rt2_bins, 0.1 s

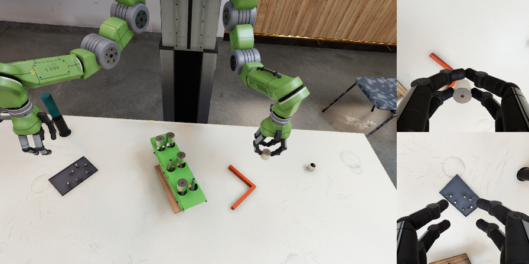R 495 -437 952, 0 0 -100, -99 -15 0, 42, tips 18 -29 146, 18 29 147, -18 29 147, -18 -29 147. L 445 301 930, 0 1 -100, 8 100 1, 0, tips 18 9 142, 18 -3 140, -18 -20 146, -18 20 146. Base. Camera 970 25 1591, -66 4 -75, -2 100 7

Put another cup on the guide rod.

0 128 128 128 128 128 128 169 128 128 128 128 128 128 128 128 128 128 128 128 137 111 133 128 128 110 255 128 128 128 128 128 128 128 128 128 128 128 128 128 128 128
